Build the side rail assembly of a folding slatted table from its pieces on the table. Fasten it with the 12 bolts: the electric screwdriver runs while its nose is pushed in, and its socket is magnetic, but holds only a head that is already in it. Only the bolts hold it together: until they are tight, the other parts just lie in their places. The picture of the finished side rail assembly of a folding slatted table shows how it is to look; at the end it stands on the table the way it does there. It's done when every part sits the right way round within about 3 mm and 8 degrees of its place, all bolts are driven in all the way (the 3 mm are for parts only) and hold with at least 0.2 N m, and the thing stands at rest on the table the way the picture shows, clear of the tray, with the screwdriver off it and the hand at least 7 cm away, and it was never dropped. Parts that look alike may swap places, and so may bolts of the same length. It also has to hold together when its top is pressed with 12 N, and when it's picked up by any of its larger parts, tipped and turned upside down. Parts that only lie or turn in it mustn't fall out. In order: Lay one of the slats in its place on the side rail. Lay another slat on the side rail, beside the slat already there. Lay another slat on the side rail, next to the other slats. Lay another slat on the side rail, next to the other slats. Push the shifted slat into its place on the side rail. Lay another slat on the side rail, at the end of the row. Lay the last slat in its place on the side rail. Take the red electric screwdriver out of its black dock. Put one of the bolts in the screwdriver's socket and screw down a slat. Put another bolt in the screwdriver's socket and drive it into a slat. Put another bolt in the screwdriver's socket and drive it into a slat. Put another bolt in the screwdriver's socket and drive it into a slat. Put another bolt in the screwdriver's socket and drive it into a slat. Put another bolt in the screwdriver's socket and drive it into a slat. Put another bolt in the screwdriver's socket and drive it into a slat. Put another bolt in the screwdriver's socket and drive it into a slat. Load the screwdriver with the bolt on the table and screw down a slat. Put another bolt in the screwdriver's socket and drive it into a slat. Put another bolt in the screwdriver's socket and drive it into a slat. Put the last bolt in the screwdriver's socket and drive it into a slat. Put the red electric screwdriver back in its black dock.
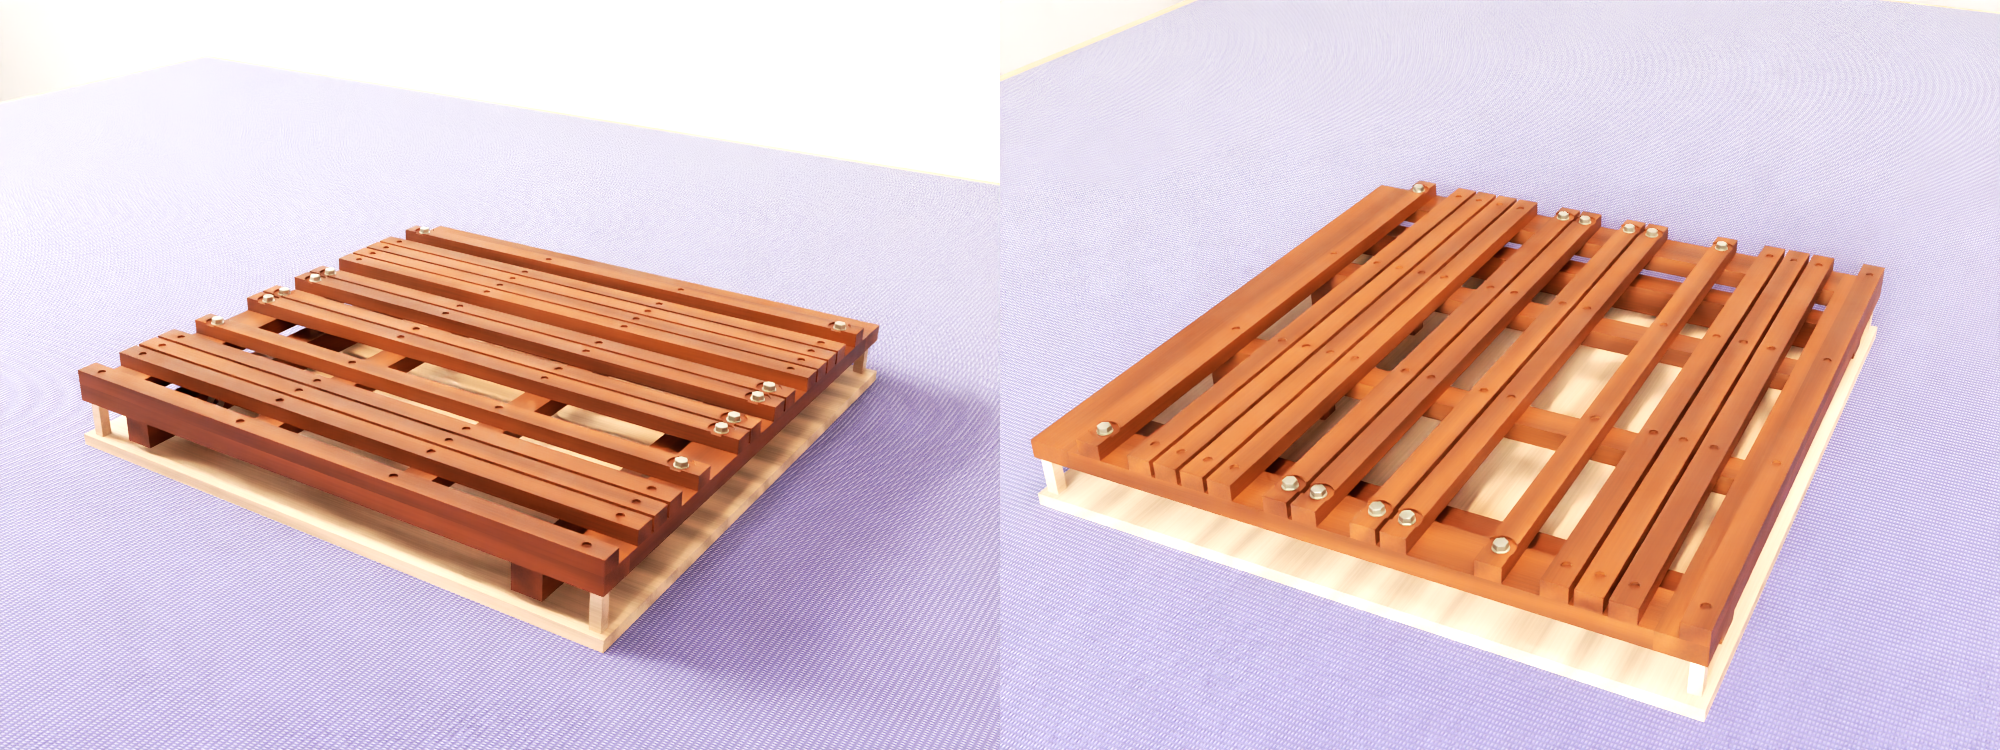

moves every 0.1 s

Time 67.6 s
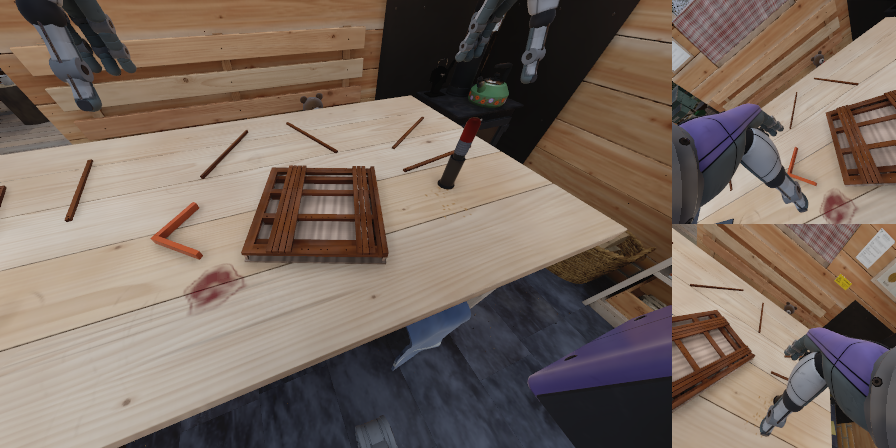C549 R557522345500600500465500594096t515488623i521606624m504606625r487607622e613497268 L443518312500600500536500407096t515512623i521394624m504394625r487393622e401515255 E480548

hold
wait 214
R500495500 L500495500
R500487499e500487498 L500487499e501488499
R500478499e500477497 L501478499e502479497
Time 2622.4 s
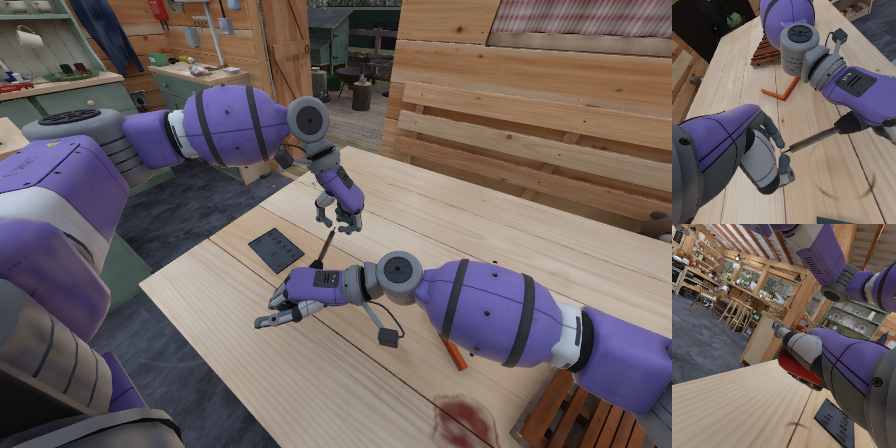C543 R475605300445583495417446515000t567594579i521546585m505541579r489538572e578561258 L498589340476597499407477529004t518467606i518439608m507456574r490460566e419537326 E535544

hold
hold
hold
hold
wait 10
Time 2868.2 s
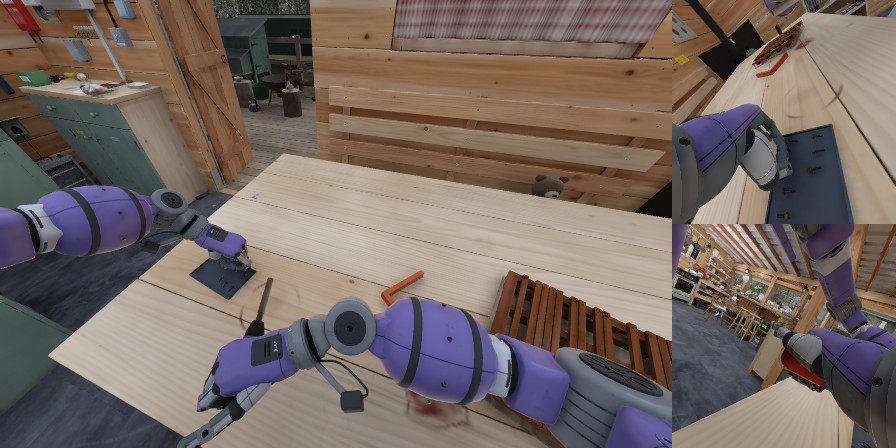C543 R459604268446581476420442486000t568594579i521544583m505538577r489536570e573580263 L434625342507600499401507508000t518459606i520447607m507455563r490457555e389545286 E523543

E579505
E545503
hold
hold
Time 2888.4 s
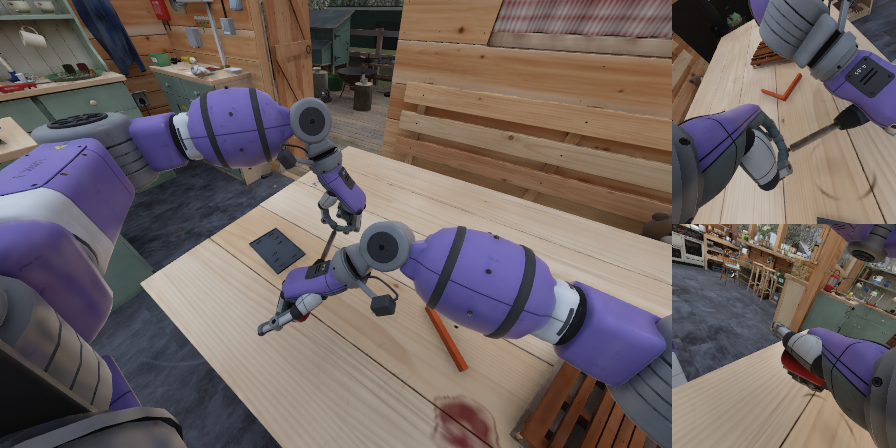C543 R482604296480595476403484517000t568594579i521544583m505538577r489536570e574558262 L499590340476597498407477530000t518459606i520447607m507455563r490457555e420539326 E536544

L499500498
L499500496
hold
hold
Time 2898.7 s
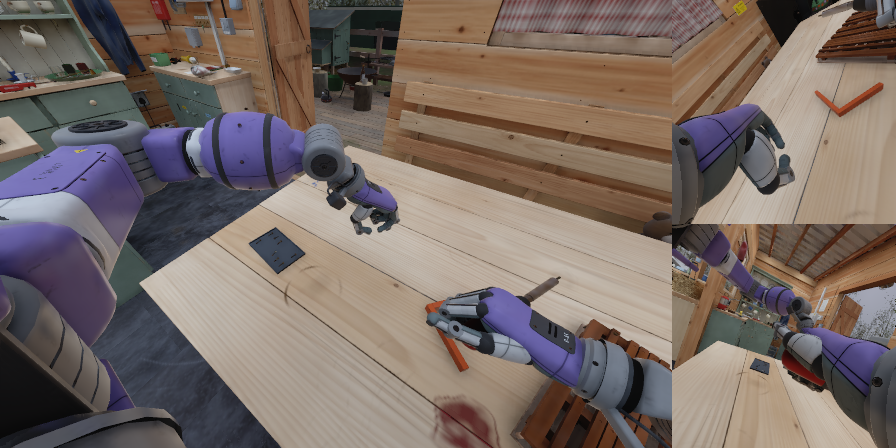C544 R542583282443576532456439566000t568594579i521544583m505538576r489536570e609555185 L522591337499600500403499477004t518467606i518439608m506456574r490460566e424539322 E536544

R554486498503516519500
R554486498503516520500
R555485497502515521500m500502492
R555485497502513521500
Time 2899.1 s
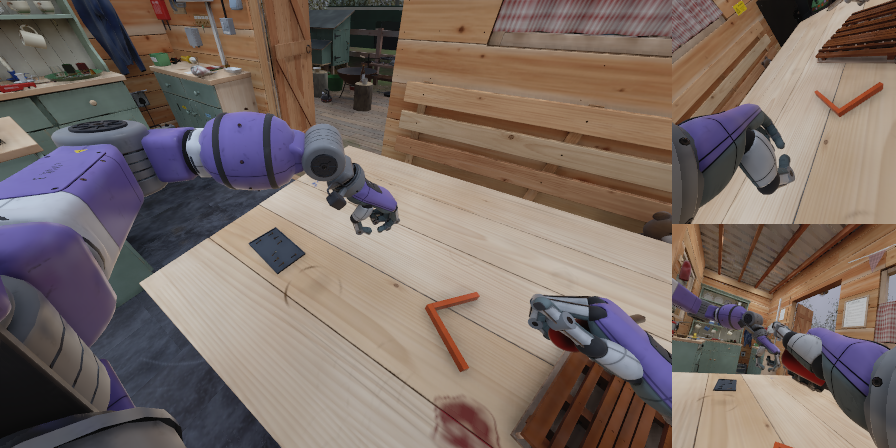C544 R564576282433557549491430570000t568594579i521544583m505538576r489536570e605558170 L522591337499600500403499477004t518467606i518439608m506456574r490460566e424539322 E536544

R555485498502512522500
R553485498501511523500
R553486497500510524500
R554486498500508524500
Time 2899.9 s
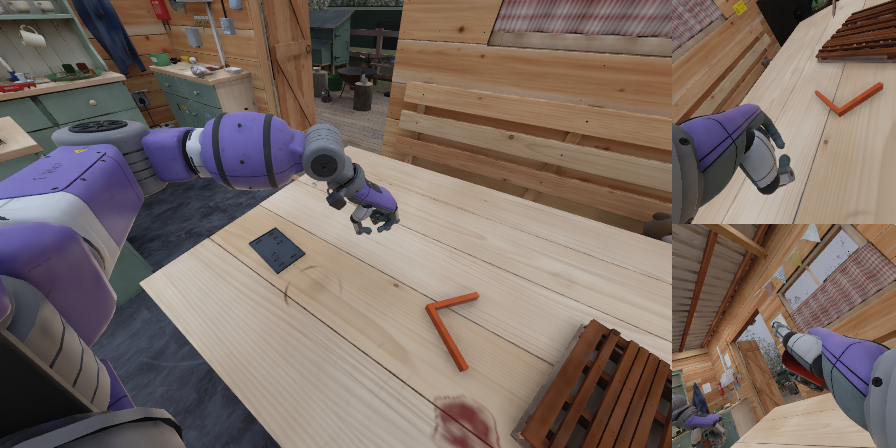C544 R611562280427506568555446564000t568594579i521544583m505538576r489536569e603561168 L522591337499600500403499477004t518467606i518439608m506456574r490460566e424539322 E536544

R551487500500501526500
R552487500500500526500
R552488500500499525500
R547494500501498523500
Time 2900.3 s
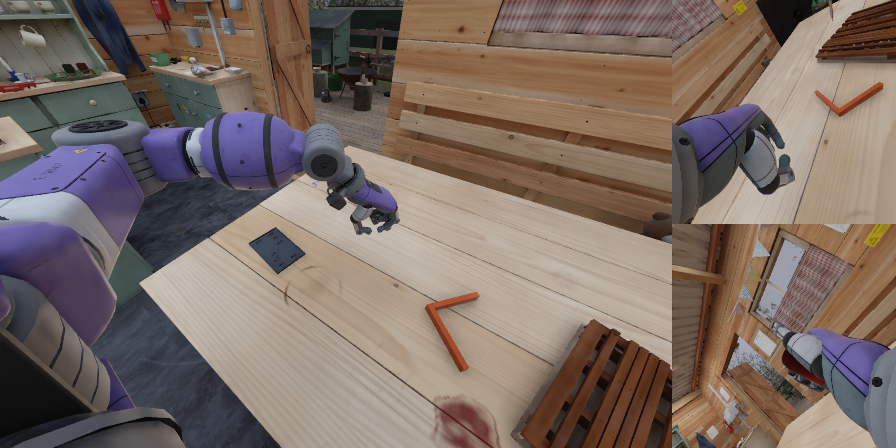C544 R633556280430478568571470563000t568594579i521543583m505538576r488536569e605562176 L522591337499600500403499477004t518467606i518439608m506456574r490460566e424539322 E536544

R537503500501498519500
R523514500500498513500
R510522500
R502523501
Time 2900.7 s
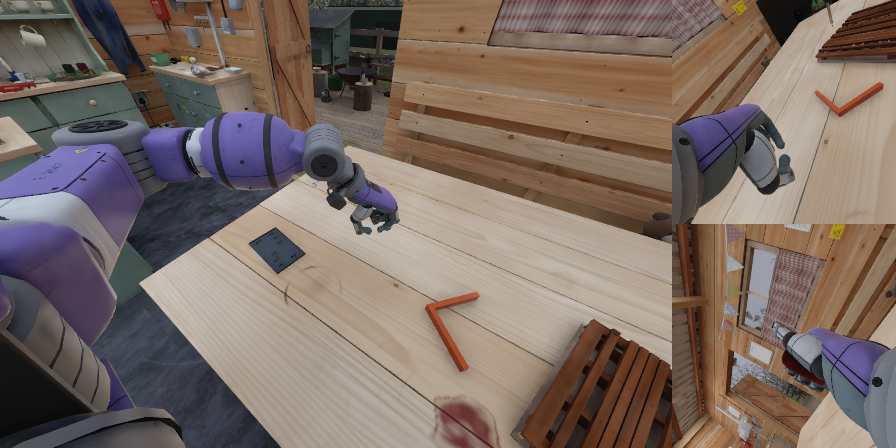C544 R644560279434464566574484565000t567594579i521543582m505538576r488536569e605565185 L522591337499600500403499477004t518467606i518439608m506456574r490460566e424539322 E536544

R499520501
R499512500
hold
hold
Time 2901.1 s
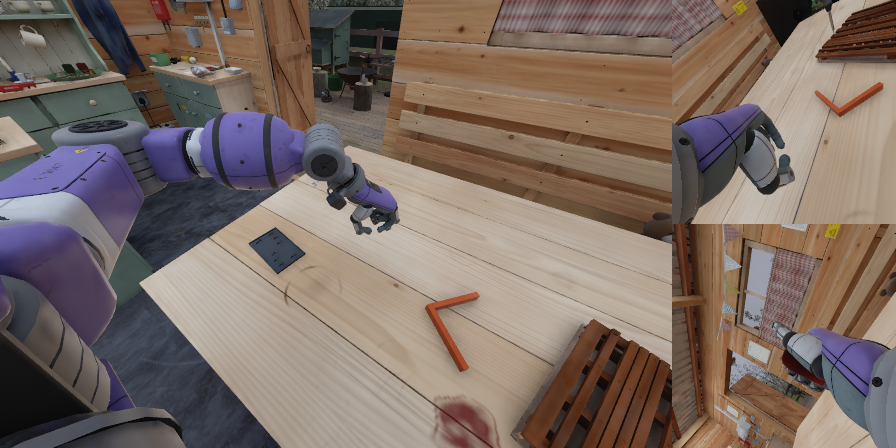C544 R644566279434464566574484565000t567594579i521543582m505538576r488536569e604568187 L522591337499600500403499477004t518467606i518439608m506456574r490460566e424539322 E536544

R500499500499500500500
hold
hold
hold
R499500500499500499500
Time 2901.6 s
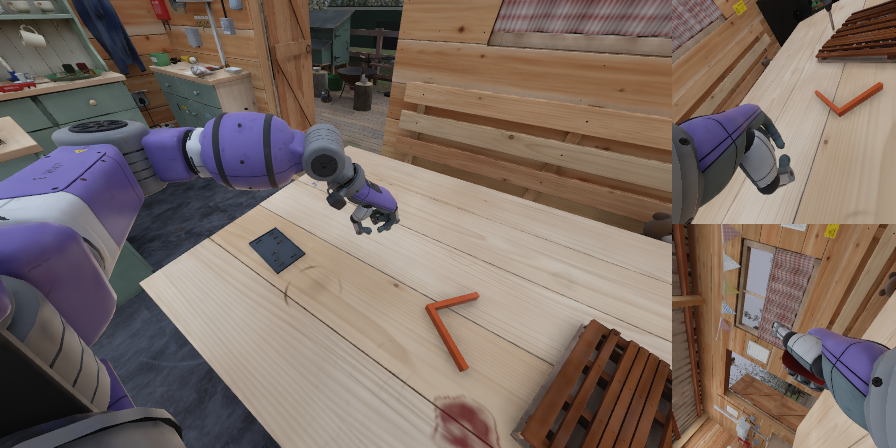C544 R644566279434464566574484565000t567594579i521543582m505538576r488536569e604567187 L522591337499600500403499477004t518467606i518439608m506456574r490460566e424539322 E536544

hold
hold
R500499500 E492499
E471498
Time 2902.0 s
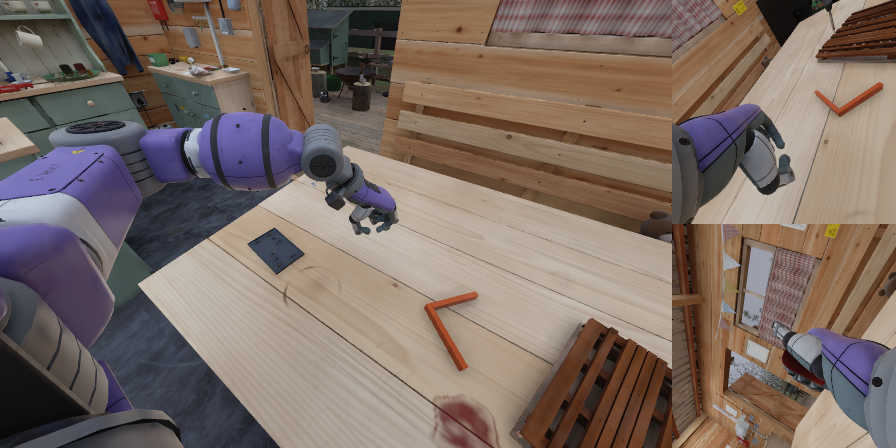C544 R644566280434465566574484566000t567594579i521543582m505538576r488536569e605567187 L521591337499600500403499476004t518467606i518439608m506456574r490460566e424539322 E535544

E440496
E406493
E378491
E358490
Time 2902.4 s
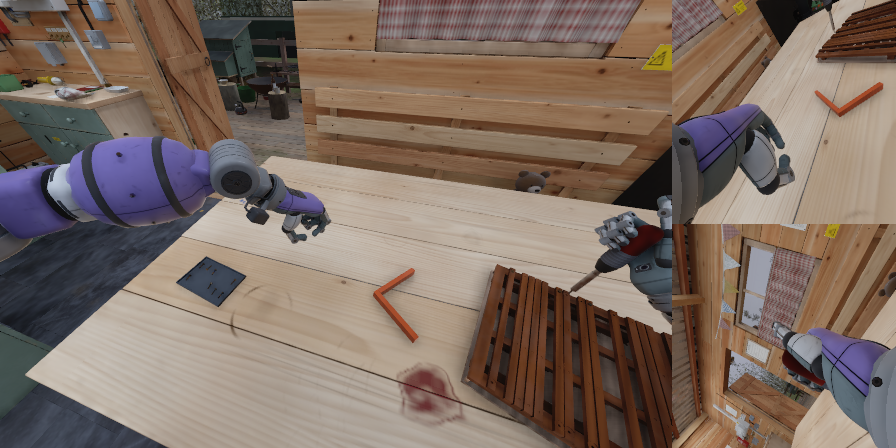C542 R619565322416465542549484586000t567594579i521543582m505538576r488536569e611566221 L484590337499600500415499447004t518467606i518439608m506456574r490460566e396538292 E517543

E347489
E349489
E362490
E386492
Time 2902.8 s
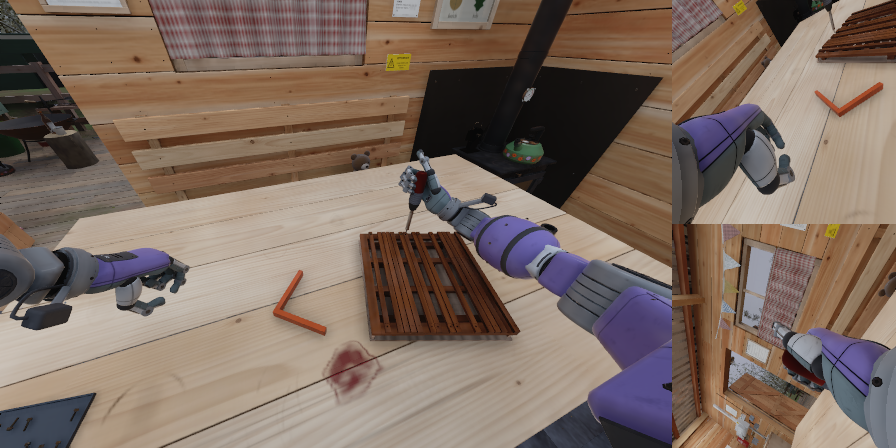C539 R539566376408465483488484598000t567594579i521543582m505538576r488536569e593567291 L422591307499600500464499407004t518467606i518439608m506456574r490460566e379538219 E476540

E418494
hold
hold
hold
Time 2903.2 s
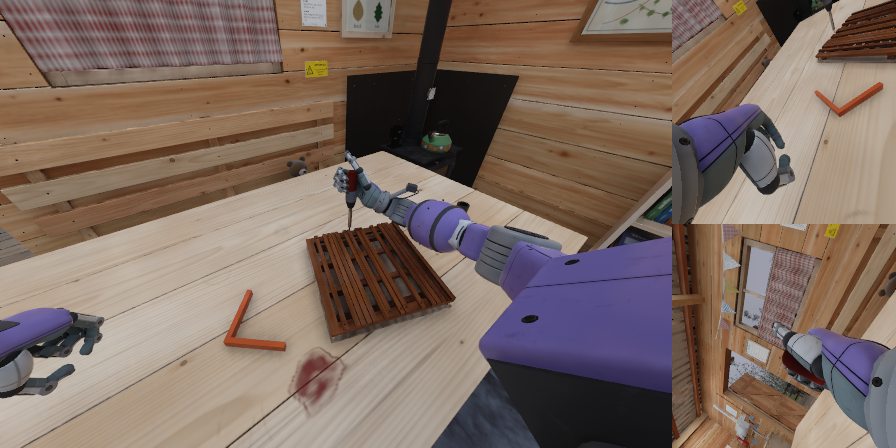C539 R499570381416465459462484591000t567594579i521543582m505538576r488536569e574571313 L405595283500600499490499400004t518467606i518439608m506456574r490460566e387542186 E464539

hold
hold
hold
hold
hold
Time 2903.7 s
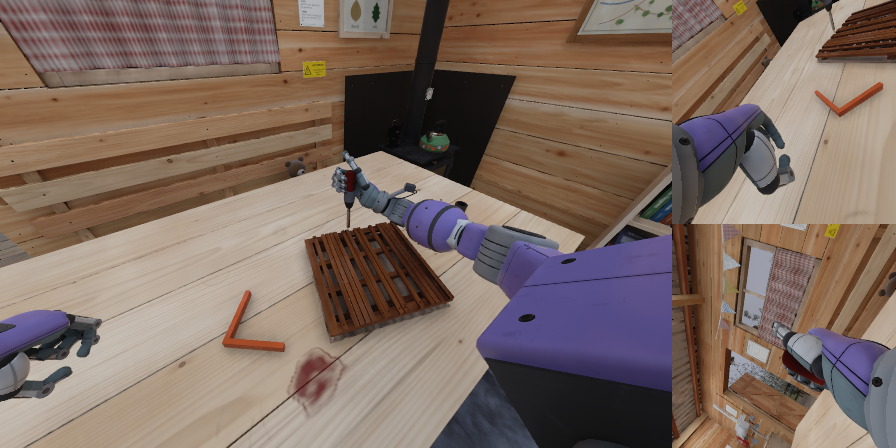C538 R498565379416465458461484591000t567594579i521543582m505538576r488536569e574566313 L405590281500600499492499400004t518467606i518439608m506456574r490460566e389538184 E464539

hold
hold
hold
hold
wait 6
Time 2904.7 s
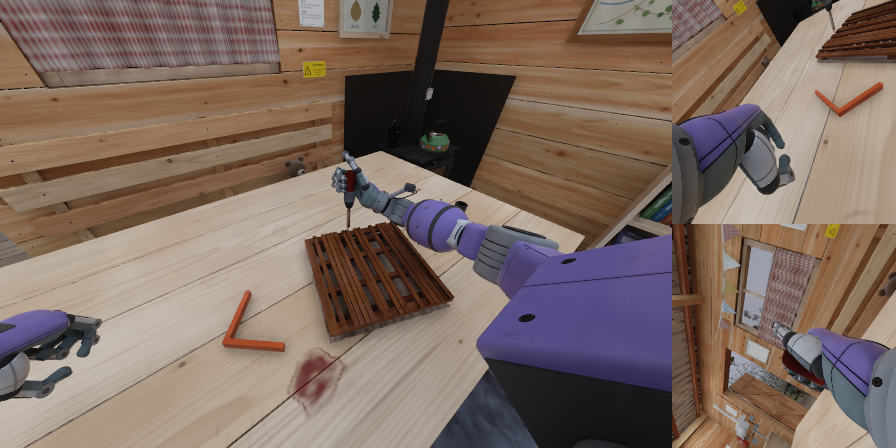C538 R498565379416465458461484591000t567594579i521543582m505538576r488536569e574566313 L405590281500600499492499400004t518467606i518439608m506456574r490460566e389538183 E464539

hold
hold
hold
hold
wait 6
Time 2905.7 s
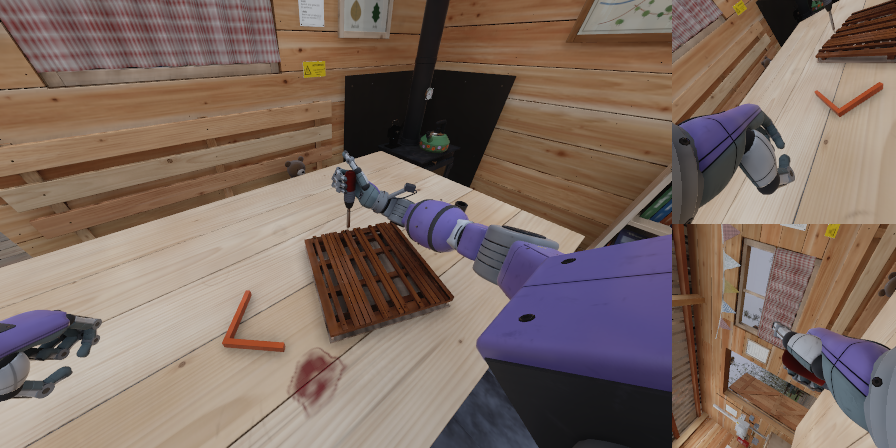C538 R498565379416465458461484591000t567594579i521543582m505538576r488536569e574566313 L405590281500600499492499400004t518467606i518439608m506456574r490460566e389538183 E464539

hold
hold
hold
hold
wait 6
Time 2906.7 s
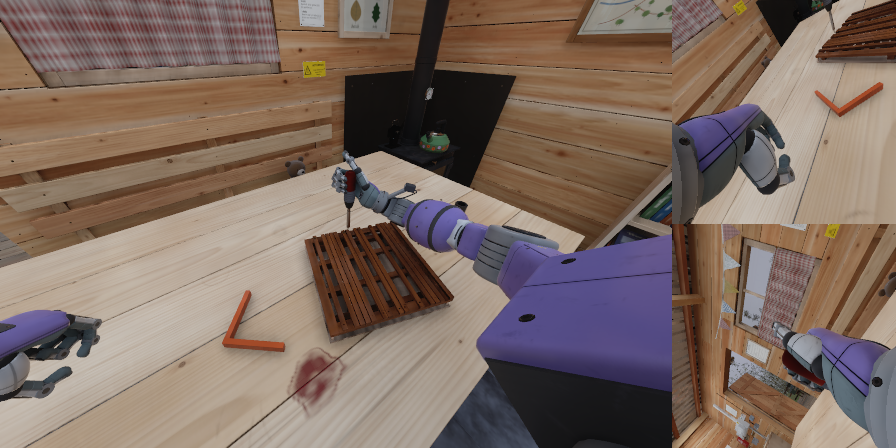C538 R498565379416465458461484591000t567594579i521543582m505538576r488536569e574566313 L405590281500600499492499400004t518467606i518439608m506456574r490460566e389538183 E464539

hold
hold
hold
hold
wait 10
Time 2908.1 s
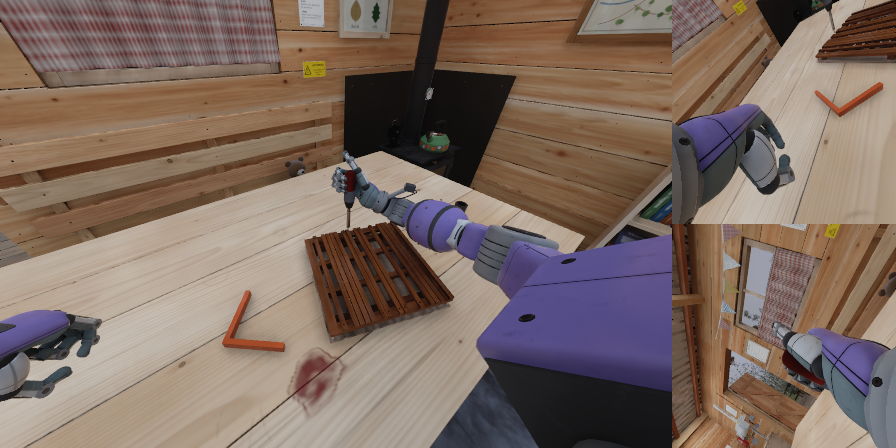C538 R498565379416465458461484591000t567594579i521543582m505538576r488536569e574566313 L405590281500600499492499400004t518467606i518439608m506456574r490460566e389538183 E464539

hold
hold
hold
hold
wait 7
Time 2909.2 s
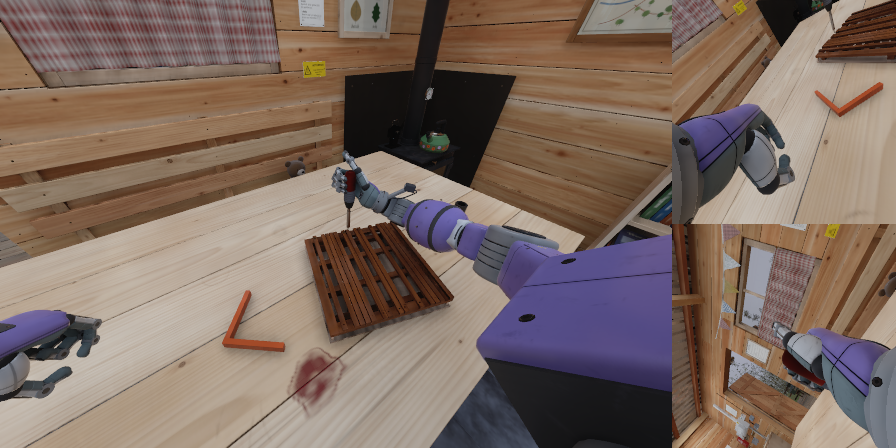C538 R498565379416465458461484591000t567594579i521543582m505538576r488536569e574566313 L405590281500600499492499400004t518467606i518439608m506456574r490460566e389538183 E464539

hold
hold
hold
hold
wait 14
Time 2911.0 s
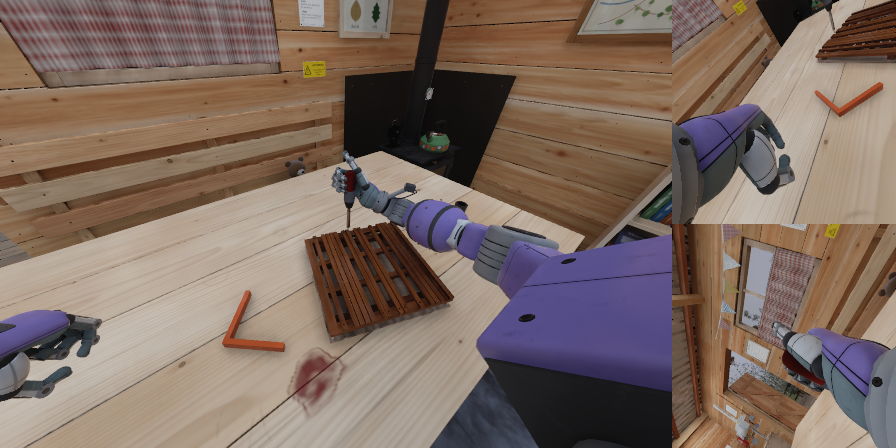C538 R498565379416465458461484591000t567594579i521543582m505538576r488536569e574566313 L405590281500600499492499400004t518467606i518439608m506456574r490460566e389538183 E464539

hold
hold
hold
hold
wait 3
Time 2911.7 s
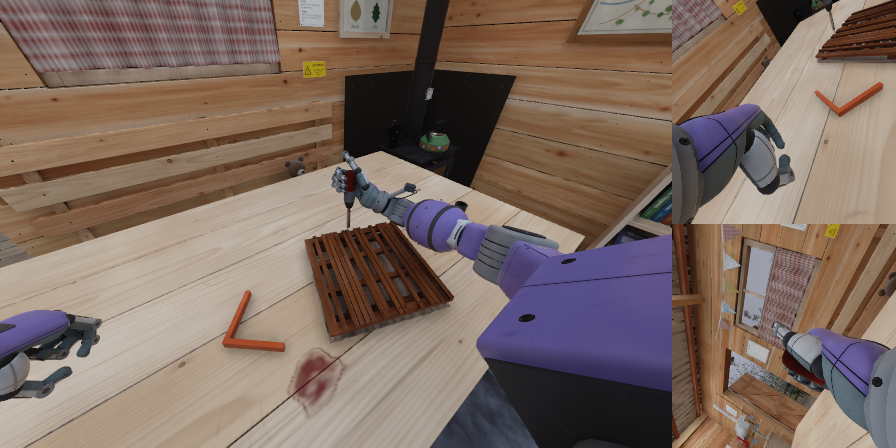C538 R498565379416465458461484591000t567594579i521543582m505538576r488536569e574566313 L405590281500600499492499400004t518467606i518439608m506456574r490460566e389538183 E464539

hold
hold
hold
hold
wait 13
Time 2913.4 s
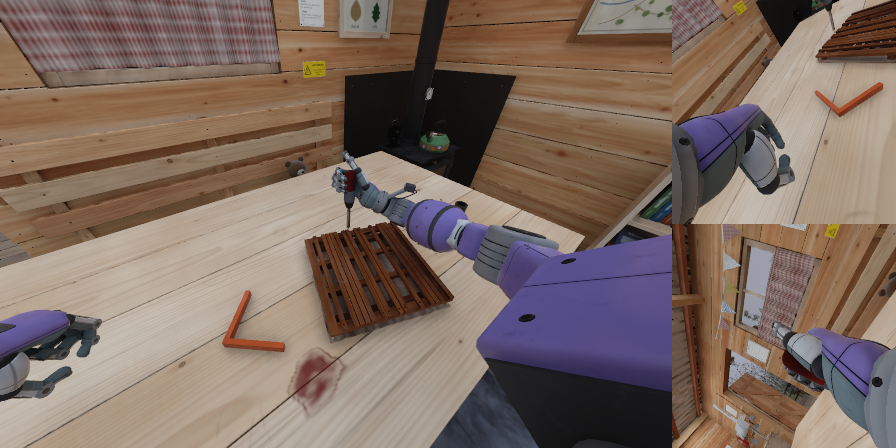C538 R498565379416465458461484591000t567594579i521543582m505538576r488536569e574566313 L405590281500600499492499400004t518467606i518439608m506456574r490460566e389538183 E464539

hold
hold
hold
hold
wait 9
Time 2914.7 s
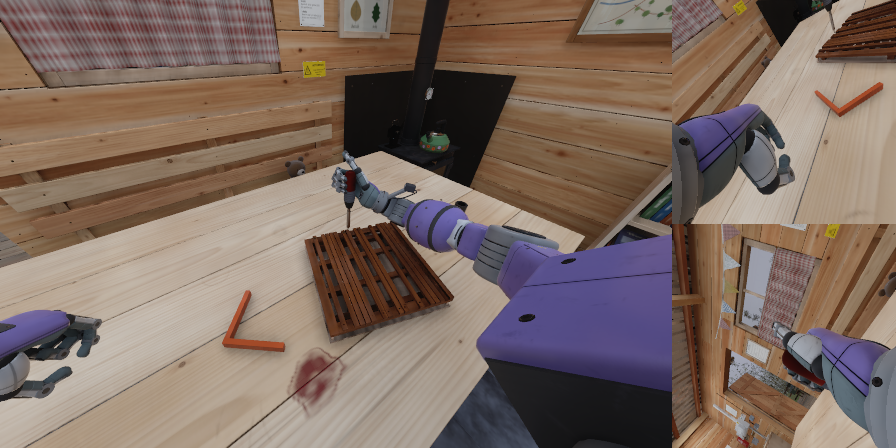C538 R498565379416465458461484591000t567594579i521543582m505538576r488536569e574566313 L405590281500600499492499400004t518467606i518439608m506456574r490460566e389538183 E464539

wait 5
R499500500
R499502500
R499503500
hold
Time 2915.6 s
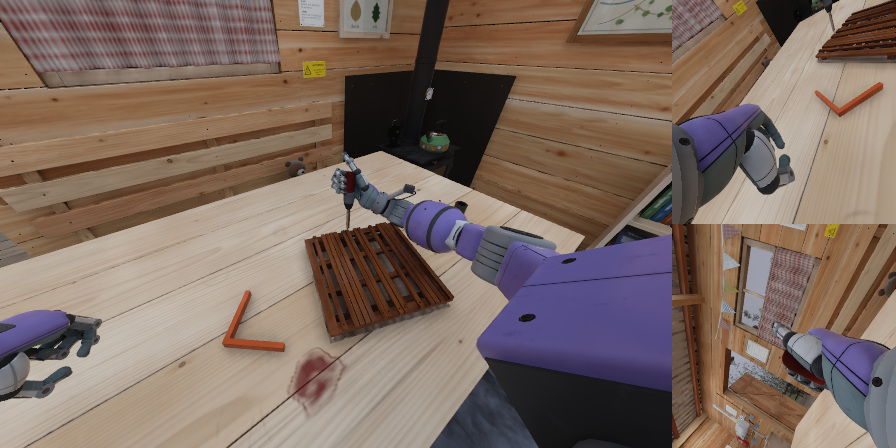C538 R498566379416465458461484591000t567594579i521543582m505538576r488536569e573567313 L405590281500600499492499400004t518467606i518439608m506456574r490460566e389538183 E464539

hold
R500500500
hold
hold
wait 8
